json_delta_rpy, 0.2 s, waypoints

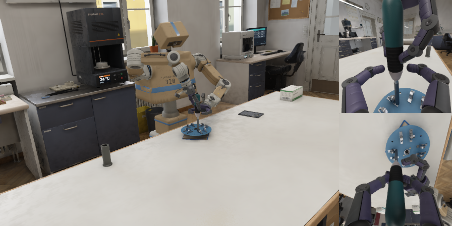R 469 -175 187, 14 36 -92, -94 35 0, 24, tips 0 -19 145, 0 21 146. L 473 -183 152, 43 -90 1, -90 -43 0, 45, tips 0 31 131, 0 -30 131. Base. Camera 1536 -1216 643, -75 59 -31, 63 77 -7

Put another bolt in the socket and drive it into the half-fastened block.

{"right": {"position": {"x": 0.2, "y": -0.3, "z": 0.8}, "grip": 0.07, "thumb": {"thumb_x": 0.0, "thumb_y": 27.4, "thumb_z": -13.2}, "index": {"index_x": 0.0, "index_y": -39.9, "index_z": -22.5}}, "left": {"position": {"x": 0.0, "y": 0.0, "z": -0.4}, "rotation": {"roll": 0.0, "pitch": 0.1, "yaw": 0.0}, "thumb": {"thumb_x": 0.0, "thumb_y": -0.1, "thumb_z": 0.0}, "index": {"index_x": 0.0, "index_y": 0.2, "index_z": 0.0}}, "base": {"forward": 0.0, "left": 0.3, "turn_left": 0.0}}
